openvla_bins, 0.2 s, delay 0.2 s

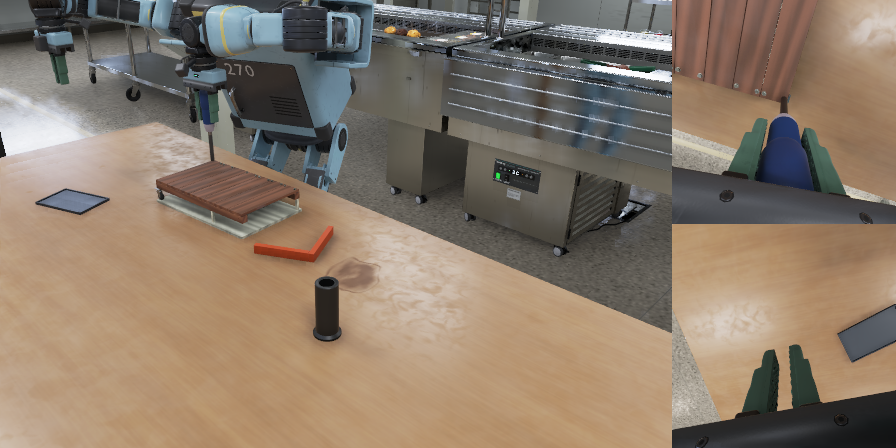R -716 -379 1603, 1 90 44, 74 29 -61, 12. L -324 -273 1553, 1 90 43, -80 -26 55, 34. Base. Camera 619, 0 -90 -44

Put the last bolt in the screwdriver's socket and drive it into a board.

128 128 128 128 128 128 29 128 128 128 128 128 128 47 128 128 128
